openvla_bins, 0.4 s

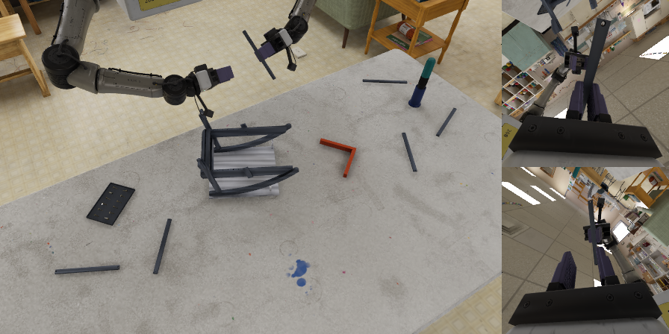R -76 -294 1236, 89 -35 28, -31 -4 95, 36. L 36 -373 1292, -68 61 -41, 48 -5 -87, 11. Base. Camera 1064, -2 -64 -77

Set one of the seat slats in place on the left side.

137 123 135 126 125 119 96 98 123 108 119 155 172 1 128 128 128
